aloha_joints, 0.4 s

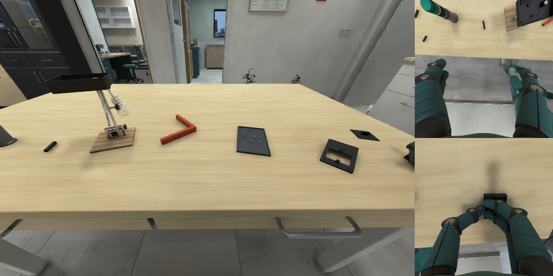R joints 72 81 -90 70 105 -58 92, 458 -551 19, -1 -2 -100, -3 -100 2, 0, tips 0 -7 145, 12 8 146, -12 6 146. L joints 103 98 -72 89 -73 105 -74, 424 476 371, 0 0 -100, 0 -100 0, 126, tips 0 75 145, 12 -74 147, -12 -74 147. Torso joints 465. Base. Head 0 35. Camera 195 0 270, 82 0 -58, 0 -100 0
[1.801, 1.718, -1.252, 1.550, -1.279, 1.834, -1.284, 1.00, 0.000, 0.075, 0.145, 0.012, -0.074, 0.147, -0.012, -0.074, 0.147, 1.249, 1.419, -1.577, 1.221, 1.838, -1.011, 1.611, 0.00, 0.000, -0.007, 0.145, 0.012, 0.008, 0.146, -0.012, 0.006, 0.146, 0.465, 0.000, 0.000, 0.000, 0.001, 0.613]

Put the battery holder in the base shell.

[1.805, 1.722, -1.248, 1.551, -1.278, 1.837, -1.284, 1.00, 0.000, 0.075, 0.145, 0.012, -0.074, 0.147, -0.012, -0.074, 0.147, 1.132, 1.441, -1.360, 1.253, 1.742, -1.092, 1.642, 0.00, 0.000, 0.001, 0.141, 0.012, 0.001, 0.143, -0.012, 0.000, 0.144, 0.464, 0.000, 0.000, 0.000, 0.001, 0.612]
